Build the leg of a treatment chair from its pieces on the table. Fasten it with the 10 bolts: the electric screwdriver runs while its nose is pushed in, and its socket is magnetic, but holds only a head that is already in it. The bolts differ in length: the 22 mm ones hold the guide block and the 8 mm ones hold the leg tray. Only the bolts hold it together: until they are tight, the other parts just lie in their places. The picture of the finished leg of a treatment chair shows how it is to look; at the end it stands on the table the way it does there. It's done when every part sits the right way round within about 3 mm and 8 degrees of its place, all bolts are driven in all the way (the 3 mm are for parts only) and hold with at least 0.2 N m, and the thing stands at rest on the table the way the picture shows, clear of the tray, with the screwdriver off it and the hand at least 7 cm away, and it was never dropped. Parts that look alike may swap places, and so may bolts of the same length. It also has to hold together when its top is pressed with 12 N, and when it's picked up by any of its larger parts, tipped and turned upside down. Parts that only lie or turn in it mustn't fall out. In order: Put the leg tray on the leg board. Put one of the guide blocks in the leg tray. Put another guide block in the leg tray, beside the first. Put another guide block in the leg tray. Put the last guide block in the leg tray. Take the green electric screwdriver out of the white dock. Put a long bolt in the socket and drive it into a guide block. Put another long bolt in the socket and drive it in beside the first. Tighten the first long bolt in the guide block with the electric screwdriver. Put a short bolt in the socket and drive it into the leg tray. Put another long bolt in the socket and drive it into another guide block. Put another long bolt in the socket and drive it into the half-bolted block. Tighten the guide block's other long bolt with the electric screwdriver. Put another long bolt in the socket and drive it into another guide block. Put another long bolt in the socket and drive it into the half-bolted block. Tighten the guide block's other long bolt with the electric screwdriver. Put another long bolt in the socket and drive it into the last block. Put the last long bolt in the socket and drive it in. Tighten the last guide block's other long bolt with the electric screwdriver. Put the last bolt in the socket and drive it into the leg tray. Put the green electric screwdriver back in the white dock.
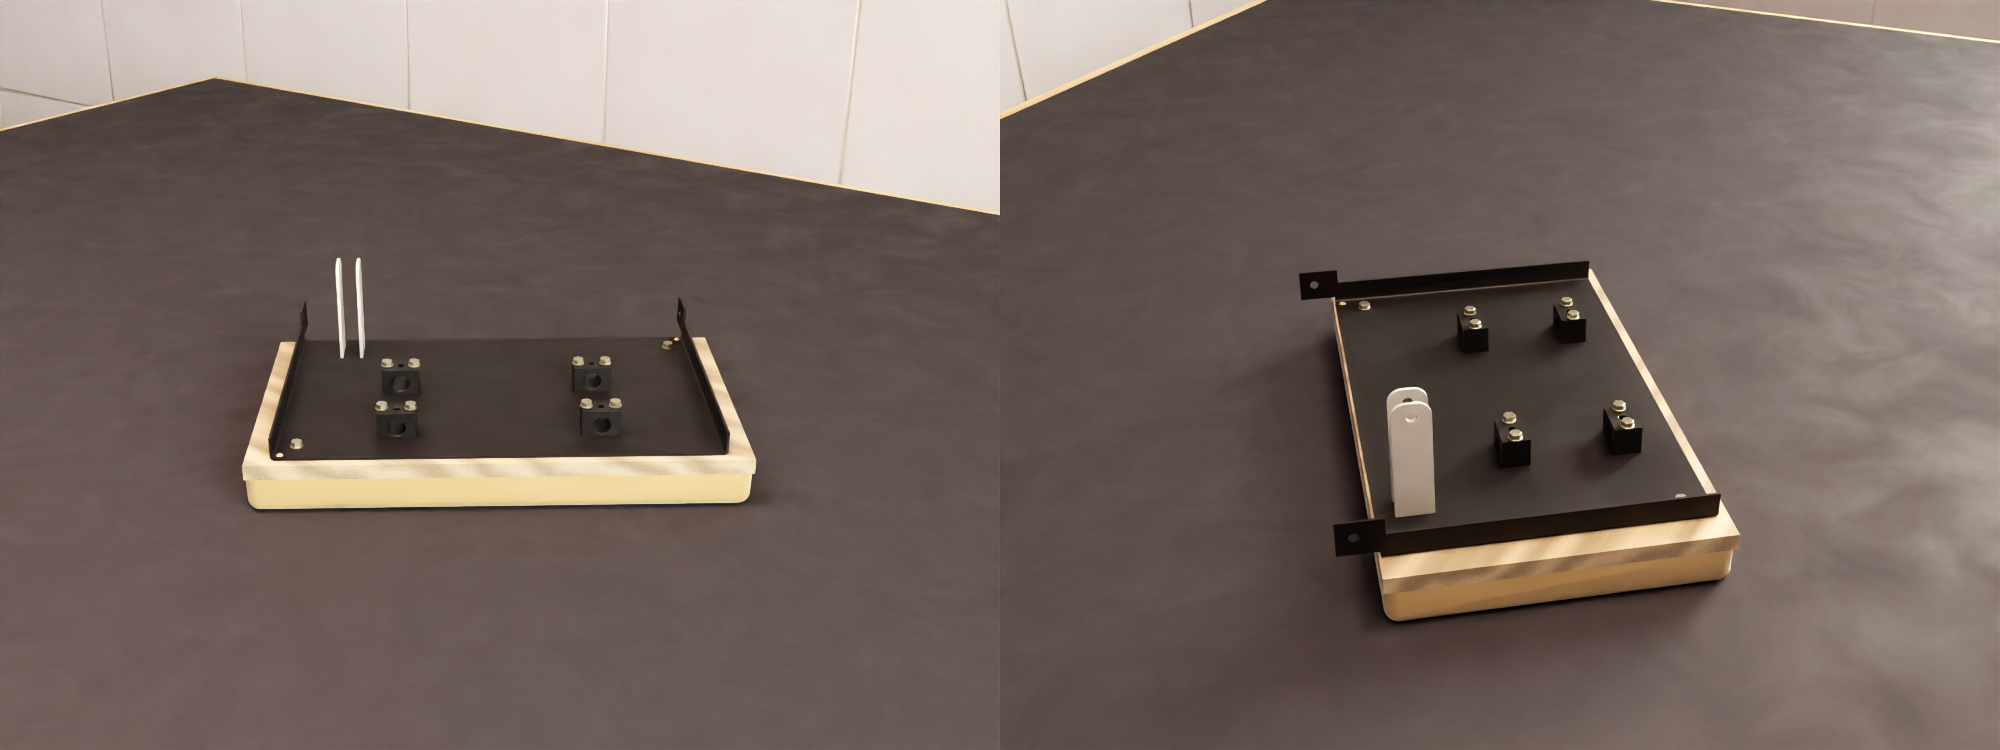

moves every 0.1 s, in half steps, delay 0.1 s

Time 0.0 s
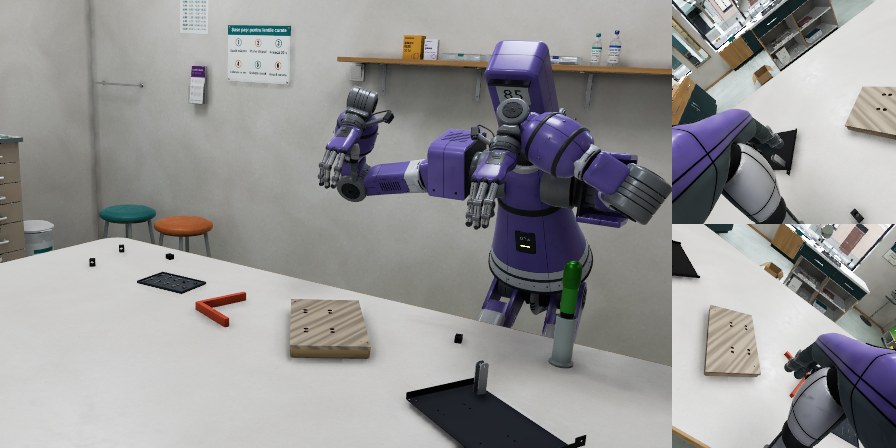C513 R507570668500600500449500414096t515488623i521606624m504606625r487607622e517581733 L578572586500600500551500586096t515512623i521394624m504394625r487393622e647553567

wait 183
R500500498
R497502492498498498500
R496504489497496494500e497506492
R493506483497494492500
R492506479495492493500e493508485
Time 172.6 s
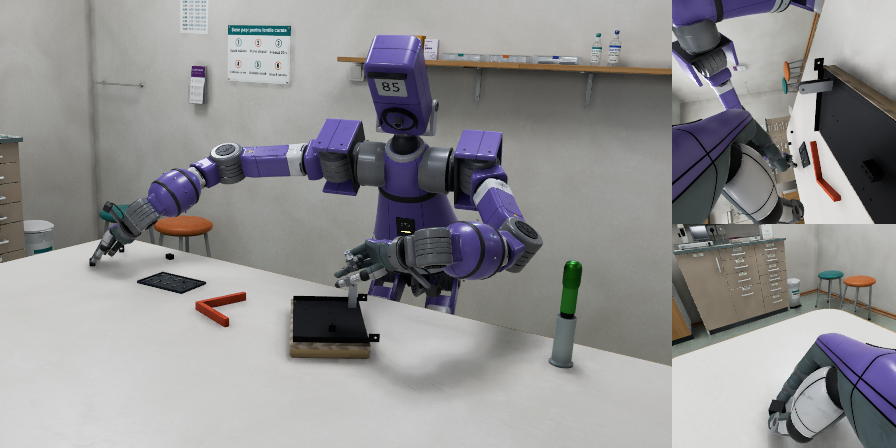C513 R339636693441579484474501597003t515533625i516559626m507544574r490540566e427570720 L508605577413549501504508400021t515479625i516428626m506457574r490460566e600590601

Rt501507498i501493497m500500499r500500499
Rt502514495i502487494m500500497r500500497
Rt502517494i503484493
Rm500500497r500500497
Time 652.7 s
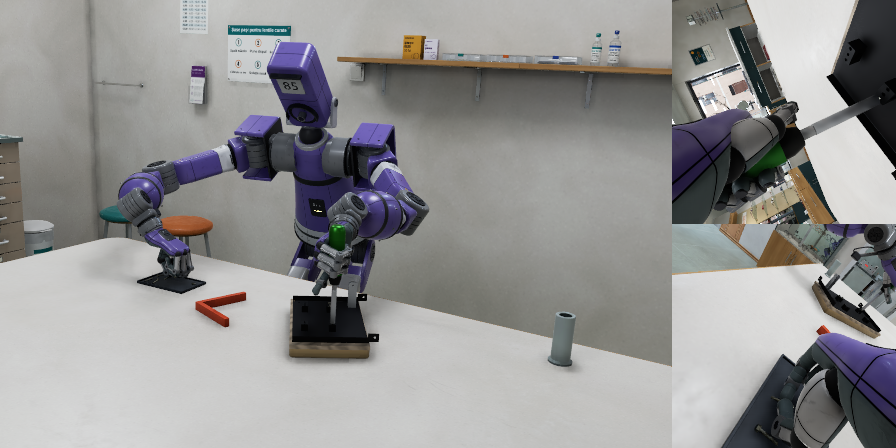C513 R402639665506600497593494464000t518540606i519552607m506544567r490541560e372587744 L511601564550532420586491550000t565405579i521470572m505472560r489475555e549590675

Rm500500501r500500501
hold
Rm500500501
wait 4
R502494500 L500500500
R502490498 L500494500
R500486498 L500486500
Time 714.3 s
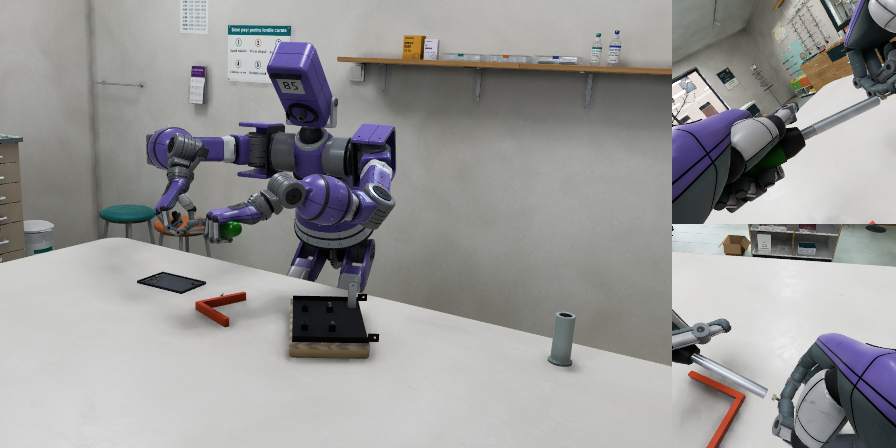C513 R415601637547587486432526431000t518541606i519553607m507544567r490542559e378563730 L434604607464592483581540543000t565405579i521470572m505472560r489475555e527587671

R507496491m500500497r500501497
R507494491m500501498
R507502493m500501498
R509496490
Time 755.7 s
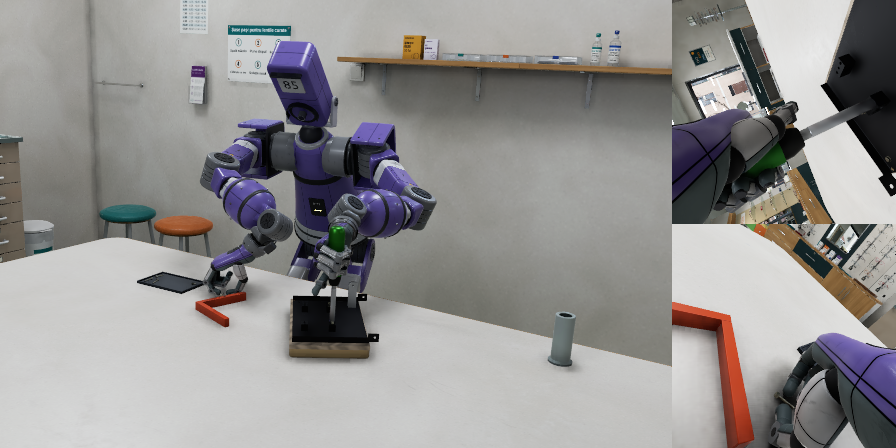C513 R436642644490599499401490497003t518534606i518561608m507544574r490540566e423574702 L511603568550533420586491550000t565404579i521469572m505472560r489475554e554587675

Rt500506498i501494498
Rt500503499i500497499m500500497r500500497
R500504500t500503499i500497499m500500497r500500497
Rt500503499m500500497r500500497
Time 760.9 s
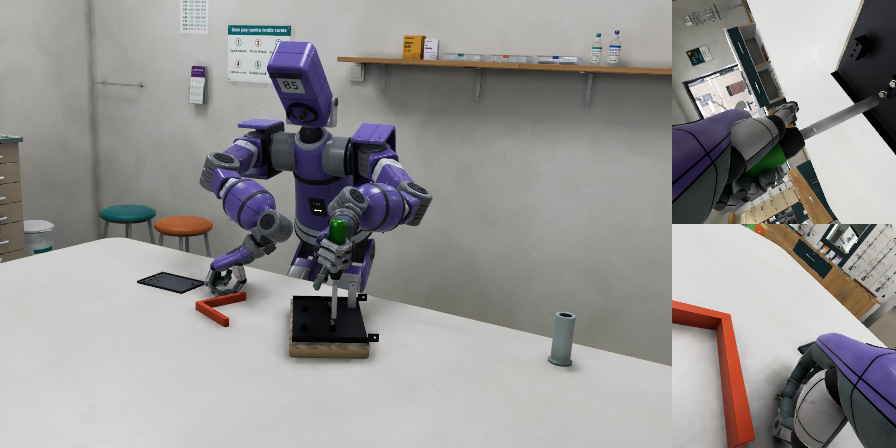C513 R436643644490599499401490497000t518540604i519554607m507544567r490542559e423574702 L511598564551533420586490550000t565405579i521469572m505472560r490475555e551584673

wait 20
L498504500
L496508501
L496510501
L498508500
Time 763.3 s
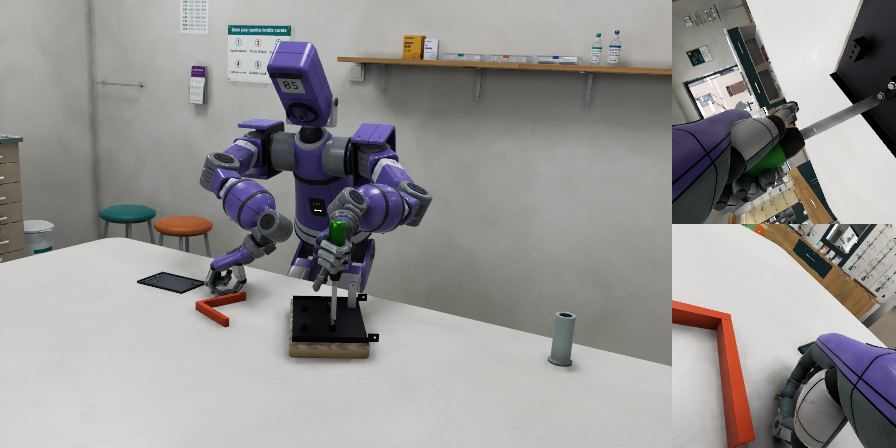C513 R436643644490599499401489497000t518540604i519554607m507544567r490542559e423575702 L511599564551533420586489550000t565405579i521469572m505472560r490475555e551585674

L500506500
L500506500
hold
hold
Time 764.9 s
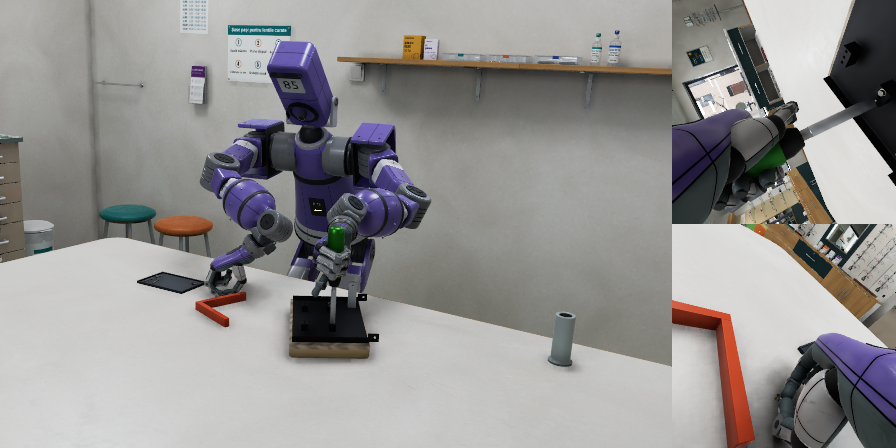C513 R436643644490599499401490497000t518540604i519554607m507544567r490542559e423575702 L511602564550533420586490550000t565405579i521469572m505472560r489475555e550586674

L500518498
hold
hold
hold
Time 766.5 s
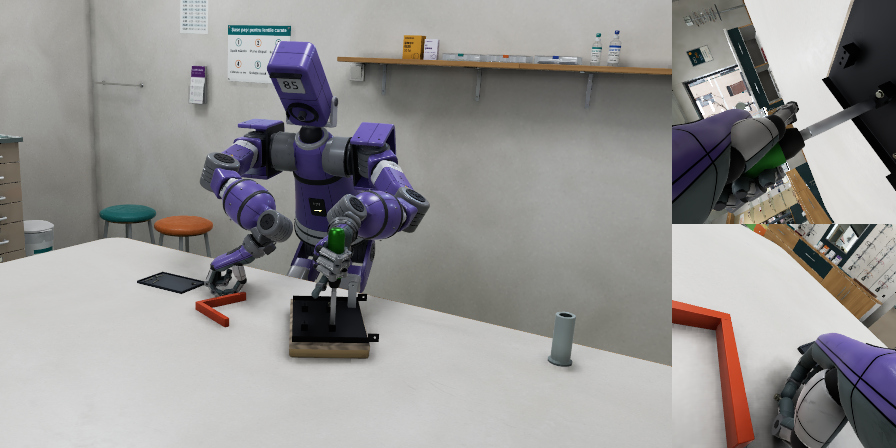C513 R436643644490599499401490497000t518540604i519554607m507544567r490542559e423575702 L511602564550533420586490550000t565405579i521469572m505472560r489475555e549589674

hold
hold
L500516498
hold
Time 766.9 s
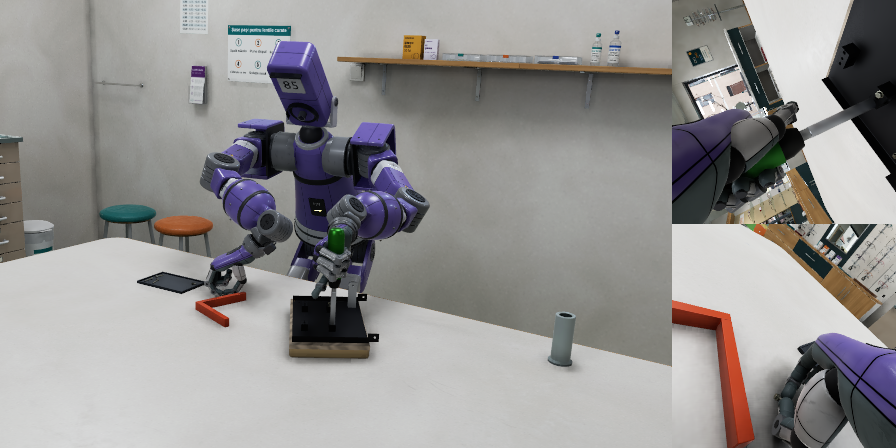C513 R436643644490599499401490497000t518540604i519554607m507544567r490542559e423575702 L511603564550533420586490550000t565405579i521469572m505472560r489475555e549589674

L498516500
L498516500
hold
hold
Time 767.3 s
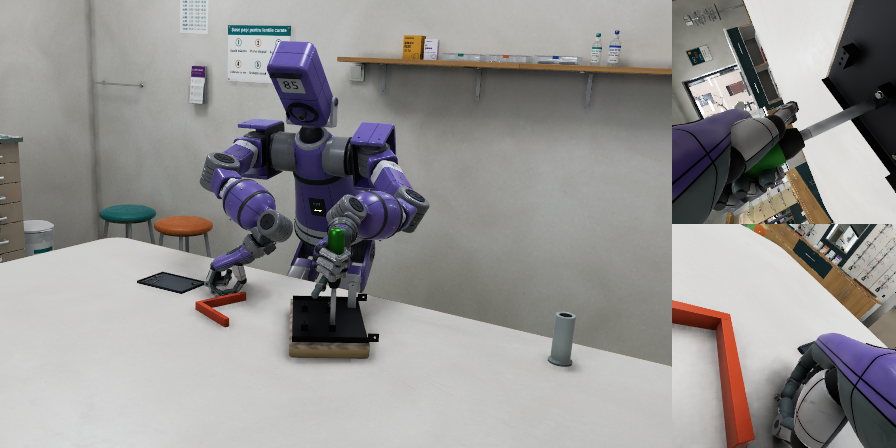C513 R436643644490599499401490497000t518540604i519554607m507544567r490542559e423575702 L511603564550533420586490550000t565405579i521469572m505472560r489475554e549589674

hold
hold
hold
hold
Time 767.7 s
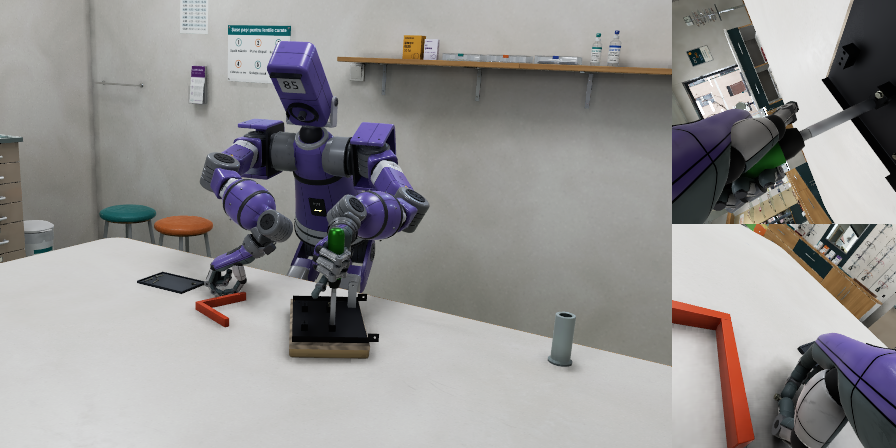C513 R436643644490599499401490497000t518540604i519554607m507544567r490542559e423575702 L511603564550533420586490550000t565405579i521469572m505472560r489475554e549589674

hold
hold
Ri501497498
L500510500
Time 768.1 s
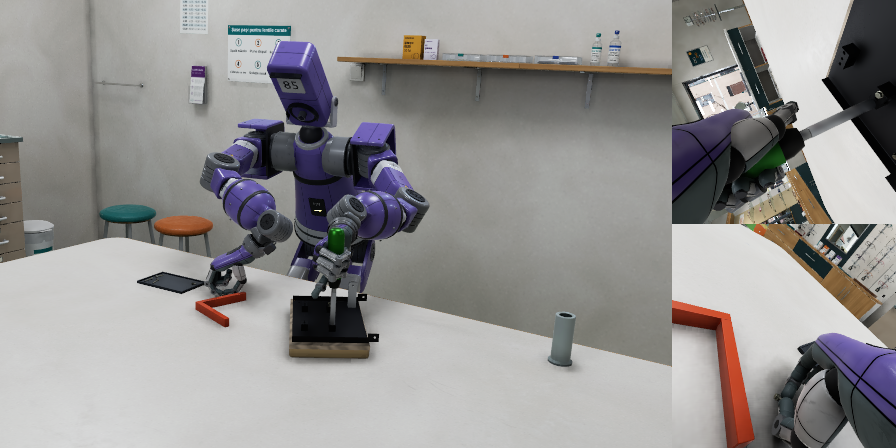C513 R436643644490599499401490497000t518540604i519554607m507544567r490542559e423575702 L511603564550533420586490550000t565405579i521469572m505472560r489475554e549589674

L500506500
R500504498 L498500500
L498500498
L498502498
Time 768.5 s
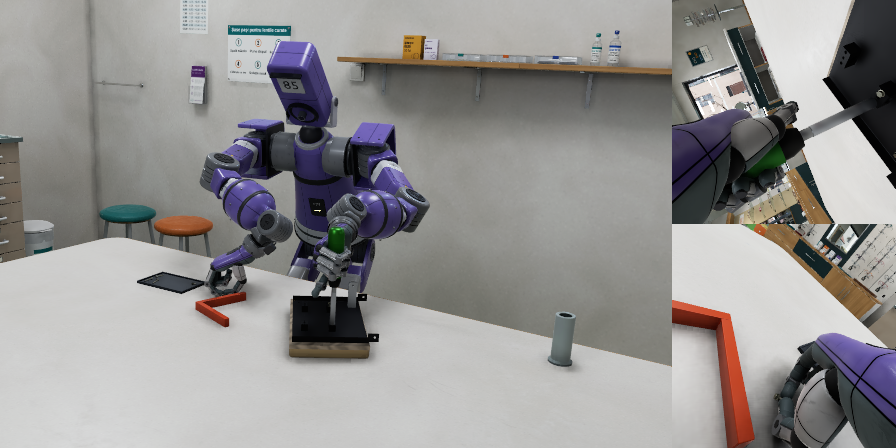C513 R436643644490599499401490497000t518540604i520554607m507544567r490542559e423575702 L511602564550533420586490550000t565405579i521469572m505472560r489475555e549588674

hold
L498510500
L500514500
L500518500
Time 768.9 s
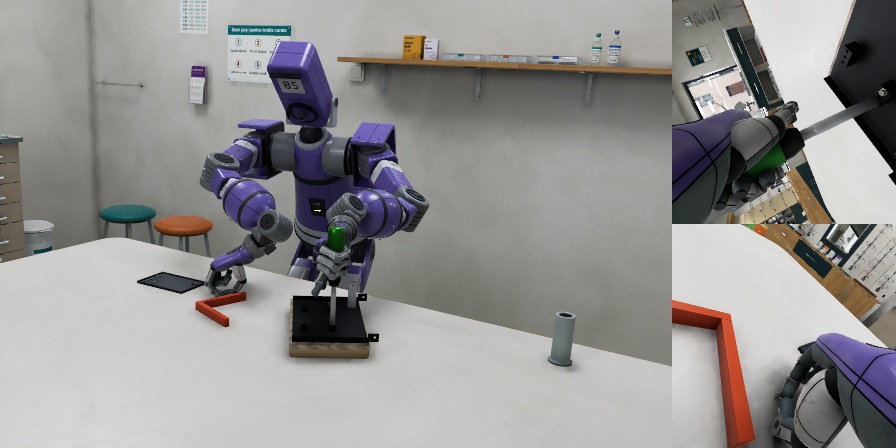C513 R436643644490599499401490497000t518540604i520554607m507544567r490542559e423575702 L511602564550533420586490550000t565405579i521469572m505472560r489475555e549588674

L500520500
hold
hold
hold
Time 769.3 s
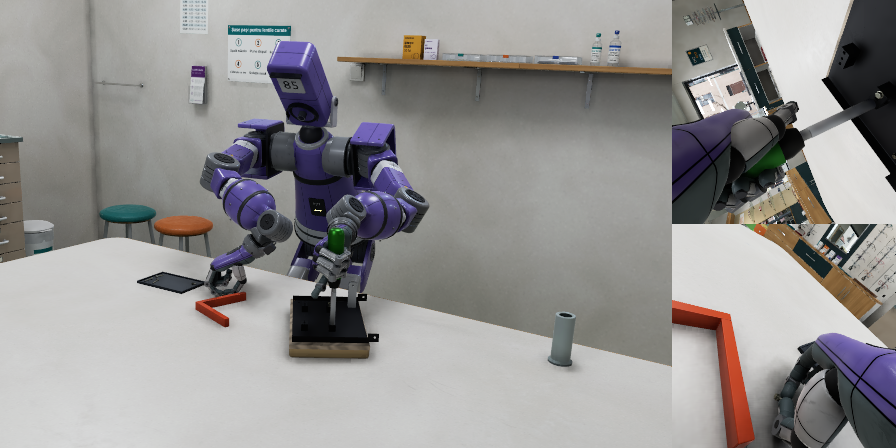C513 R436643644490599499401490497000t518540604i520554607m507544567r490542559e423575702 L511603564550533420586490550000t565405579i521469572m505472560r489475554e549589674

hold
hold
hold
hold
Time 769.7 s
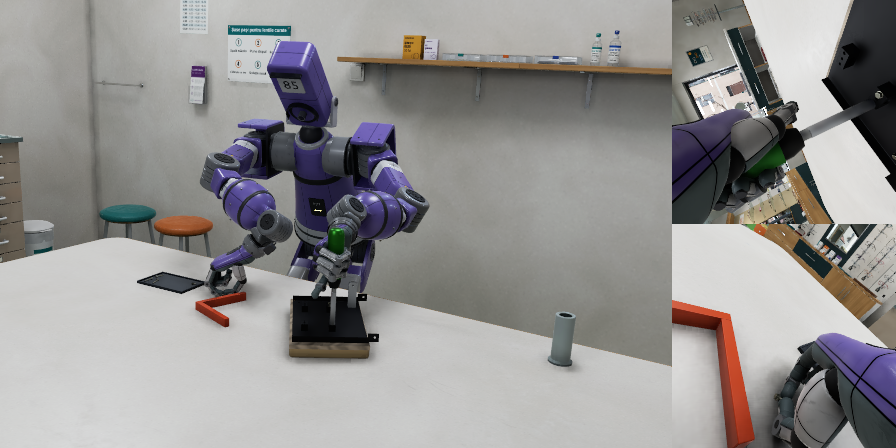C513 R436643644490599499401490497000t518540604i520554607m507544567r490542559e423575702 L511603564550533420586490550000t565405579i521469572m505472560r489475554e549589674

hold
hold
hold
hold
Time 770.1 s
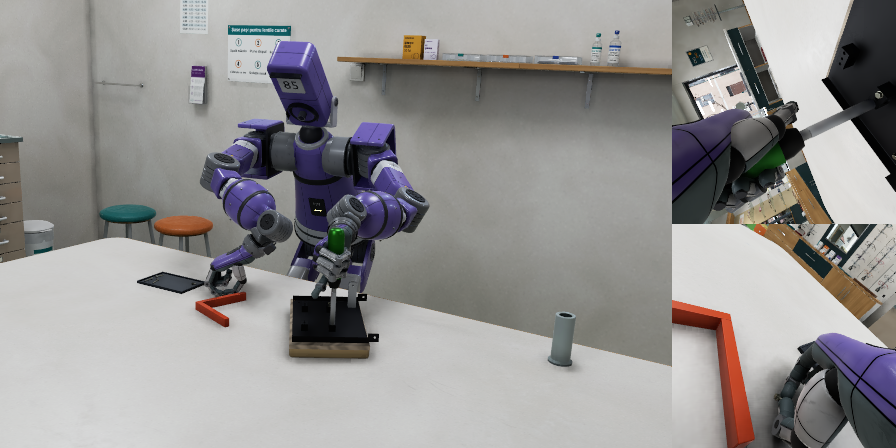C513 R436643644490599499401490497000t518540604i520554607m507544567r490542559e423575702 L511603564550533420586490550000t565405579i521469572m505472560r489475554e549589674

hold
hold
hold
hold
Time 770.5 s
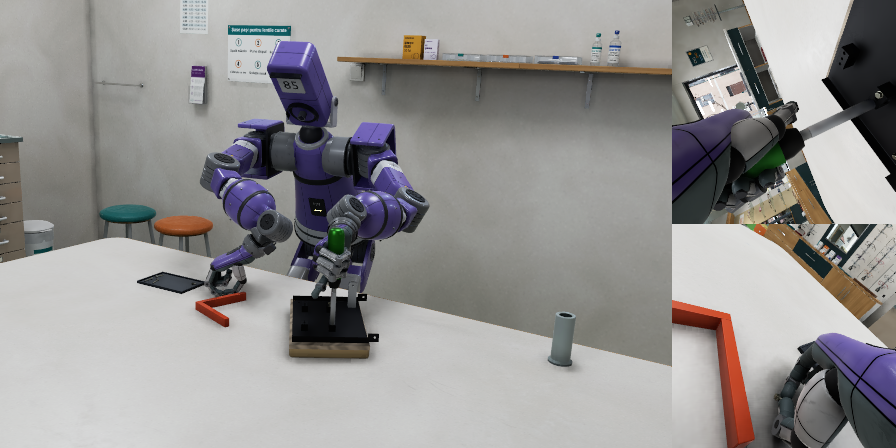C513 R436643644490599499401490497000t518540604i520554607m507544567r490542559e423575702 L511603564550533420586490550000t565405579i521469572m505472560r489475554e549589674

hold
hold
hold
hold
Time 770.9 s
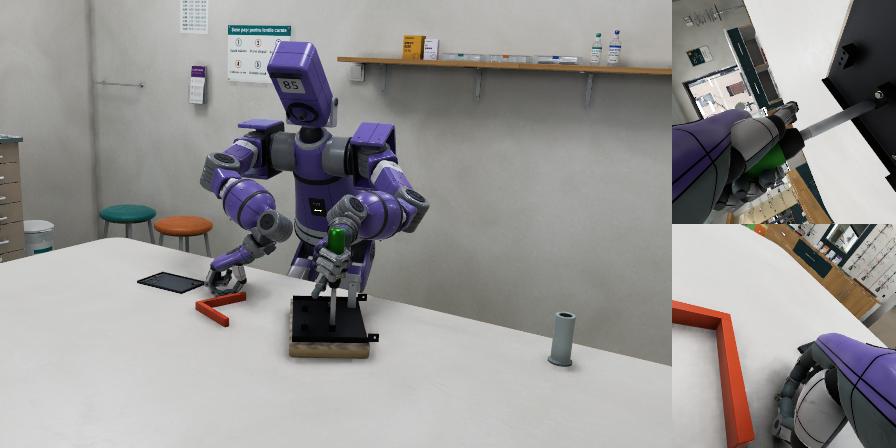C513 R436643644490599499401490497000t518540604i520554607m507544567r490542559e423575702 L511603564550533420586490550000t565405579i521469572m505472560r489475554e549589674

hold
hold
Rt501501501
hold
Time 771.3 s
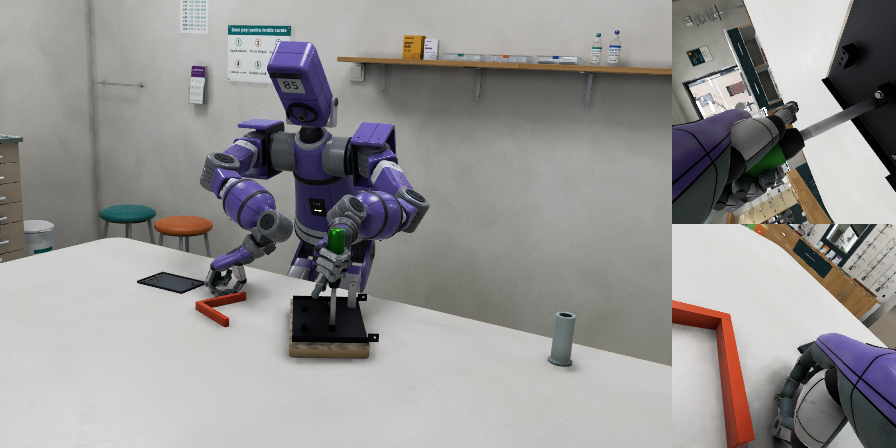C513 R436643644490599499401490497000t518540604i520554607m507544567r490542559e423575702 L511603564550533420586490550000t565405579i521469572m505472560r489475554e549589674

hold
hold
hold
hold
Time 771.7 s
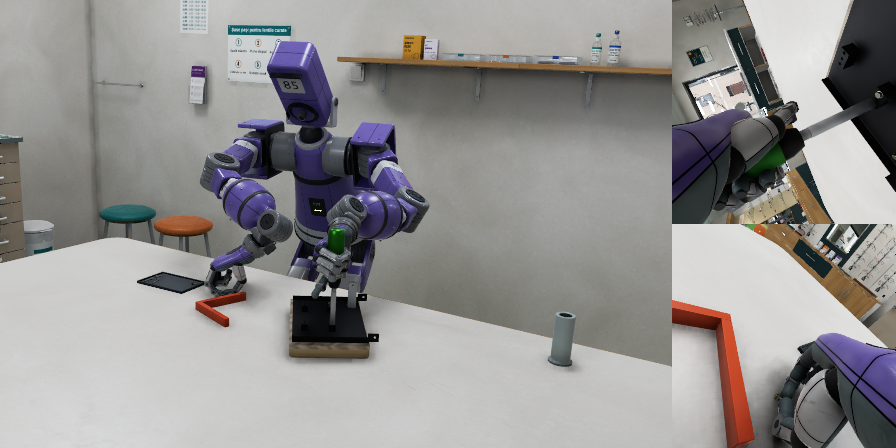C513 R436643644490599499401490497000t518541605i520554607m507544567r490542559e423575702 L511603564550533420586490550000t565405579i521469572m505472560r489475554e549589674

hold
hold
hold
hold
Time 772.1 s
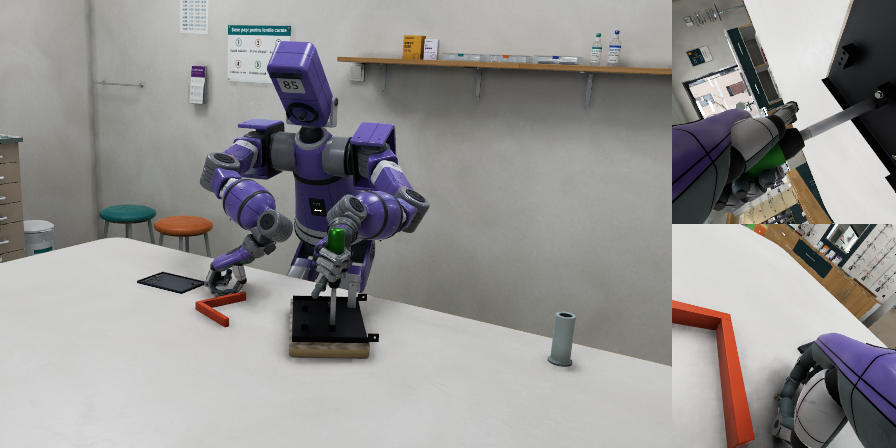C513 R436643644490599499401490497000t518541605i520554607m507544567r490542559e423575702 L511603564550533420586490550000t565405579i521469572m505472560r489475554e549589674

hold
hold
hold
hold
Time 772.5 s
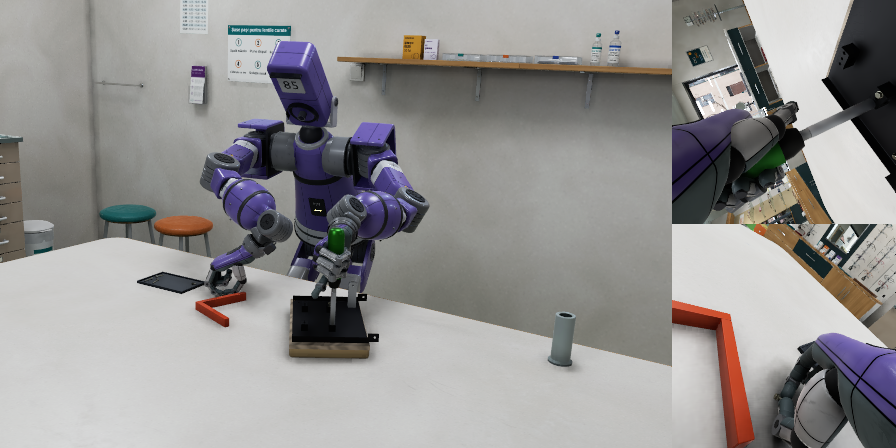C513 R436643644490599499401490497000t518541605i520554607m507544567r490542559e423575702 L511603564550533420586490550000t565405579i521469572m505472560r489475554e549589674

hold
hold
hold
hold
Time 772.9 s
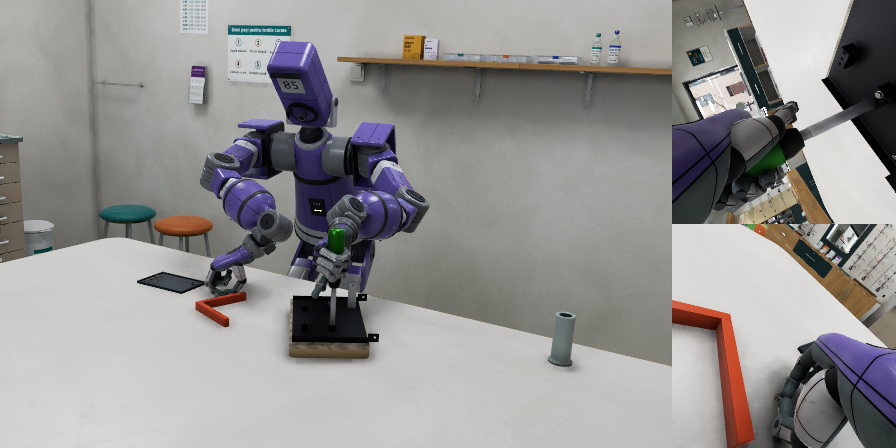C513 R436643644490599499401490497000t518541605i520554607m507544567r490542559e423575702 L511603564550533420586490550000t565405579i521469572m505472560r489475554e549589674

hold
hold
hold
hold
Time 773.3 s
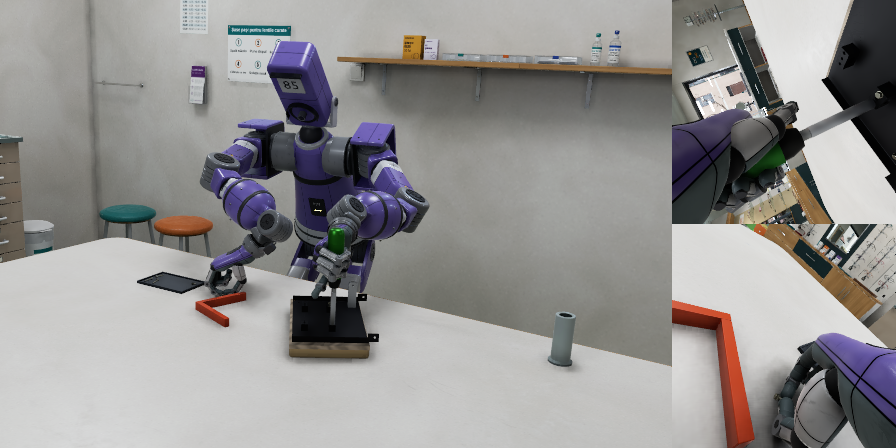C513 R436643644490599499401490497000t518541605i520554607m507544567r490542559e423575702 L511603564550533420586490550000t565405579i521469572m505472560r489475554e549589674

hold
hold
hold
hold
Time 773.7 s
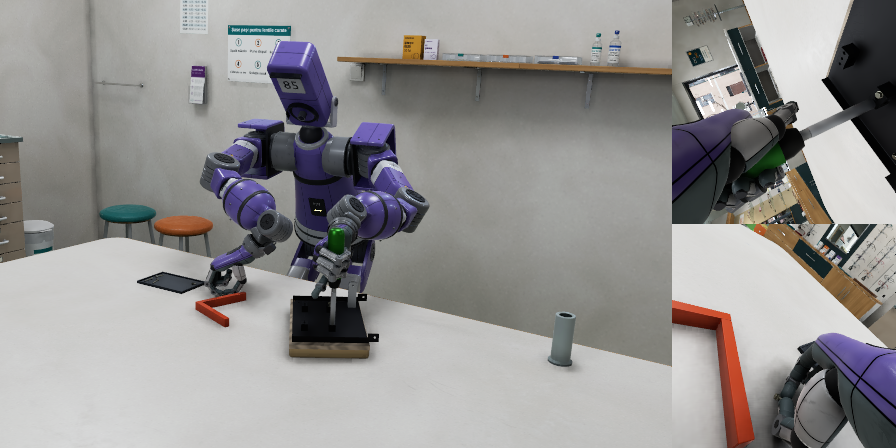C513 R436643644490599499401490497000t518541605i520554607m507544567r490542559e423575702 L511603564550533420586490550000t565405579i521469572m505472560r489475554e549589674

hold
hold
hold
hold
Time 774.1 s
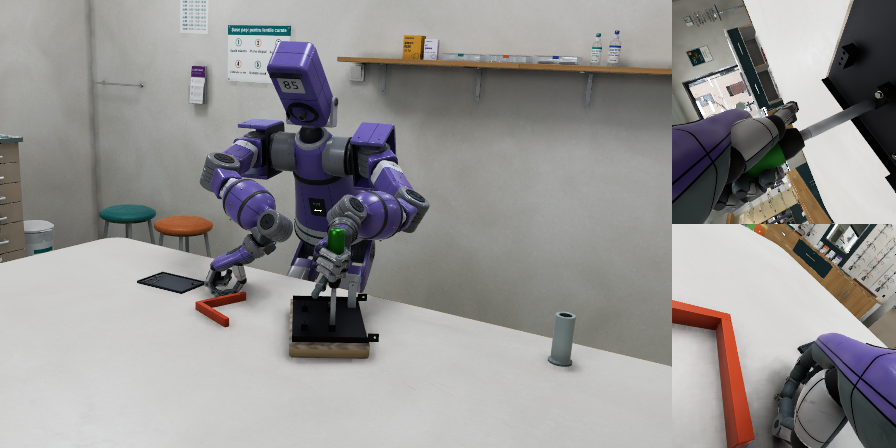C513 R436643644490599499401490497000t518541605i520554607m507544567r490542559e423575702 L511603564550533420586490550000t565405579i521469572m505472560r489475554e549589674

hold
hold
hold
hold
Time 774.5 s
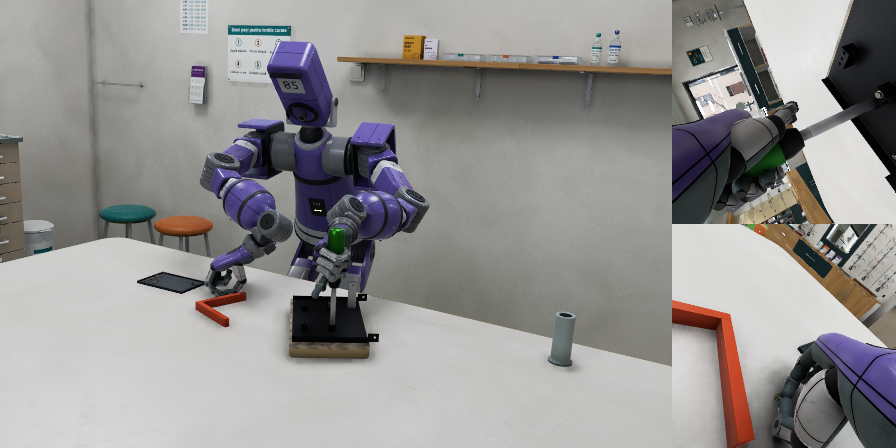C513 R436643644490599499401490497000t518541605i520554607m507544567r490542559e423575702 L511603564550533420586490550000t565405579i521469572m505472560r489475554e549589674

R500502498m500500499
R500498498i500498499r500500499
R500494498
R500490498
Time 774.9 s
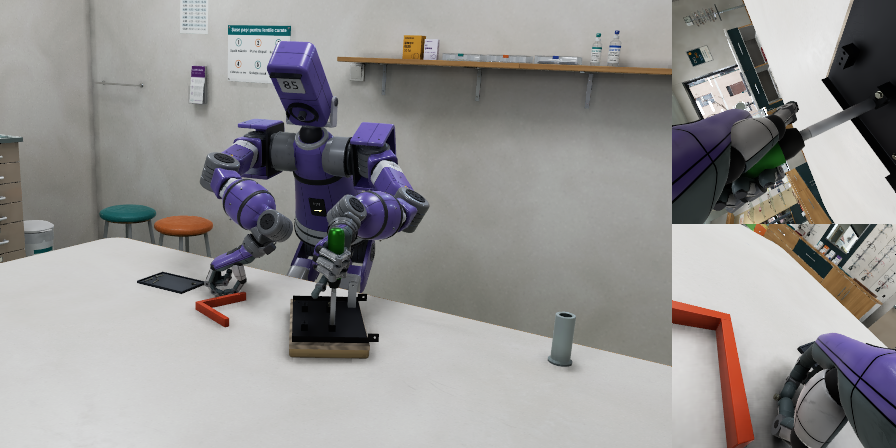C513 R436642644490599499401490497000t518540605i519554607m507544566r490542558e423574702 L511603564550533420586490550000t565405579i521469572m505472560r489475554e549589674

R500488498m500500501r500500501
R502492498
Ri500499500
R500500500m500500501
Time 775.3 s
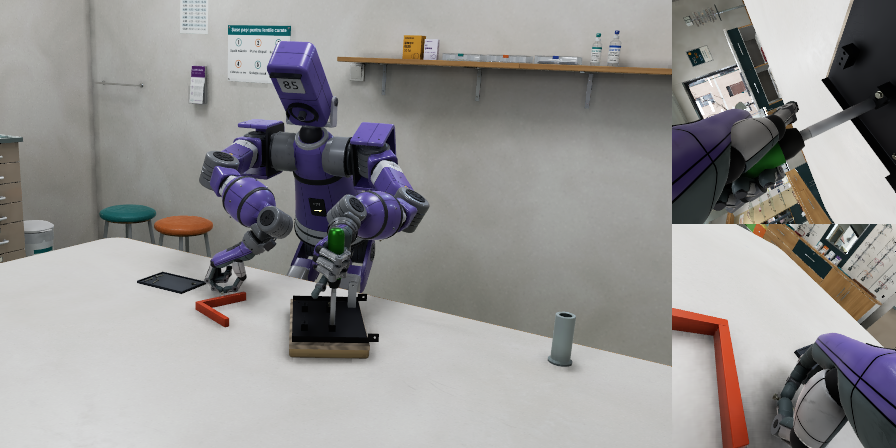C513 R436640644490599499401490497000t519540606i519554607m507544567r490542559e423573702 L511603564550533420586490550000t565405579i521469572m505472560r489475554e549589674

Rr500499501
R500500498
hold
Rm499500501
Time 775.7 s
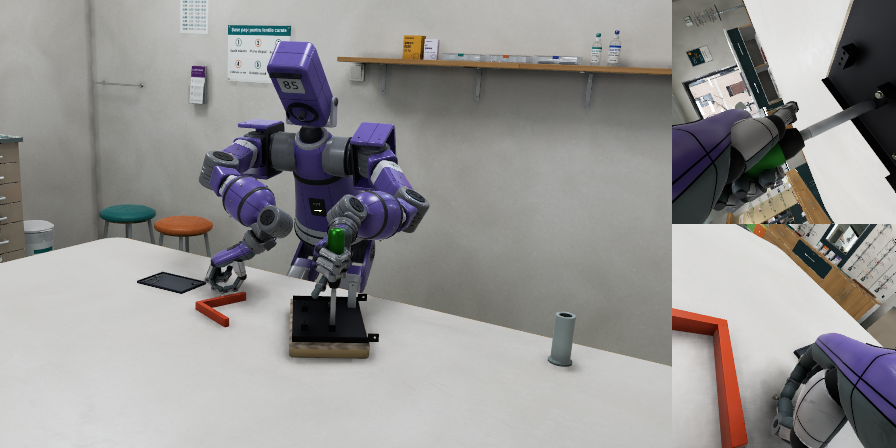C513 R436640644490599499401490497000t519540606i519554607m507544567r490541560e423573702 L511603564550533420586490550000t565405579i521469572m505472560r489475554e549589674

hold
hold
Rr500500501
hold
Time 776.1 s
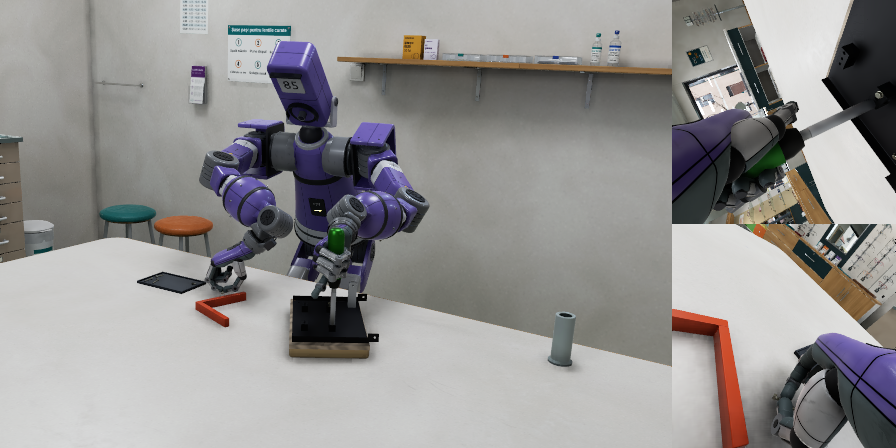C513 R436640644490599499401490497000t519540606i519554607m506544568r490541560e423573702 L511603564550533420586490550000t565405579i521469572m505472560r489475554e549589674

hold
hold
Rt499501499
R500498500 L500514500
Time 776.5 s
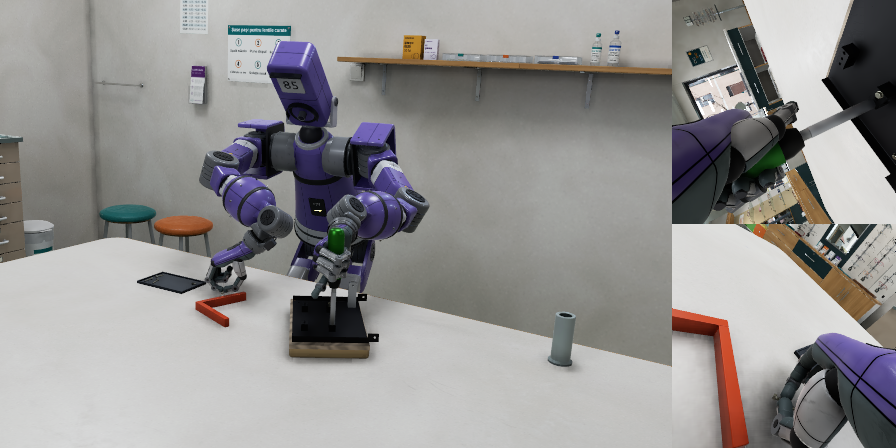C513 R436640644490599499401490497000t519540606i519554607m506544568r490541561e423573702 L511603564550533420586490550000t565405579i521469572m505472560r489475554e549589674

R500494500 L500510500
R500488498 L500504500
R500486498 L500496500
R498482498500498500500 L500486500
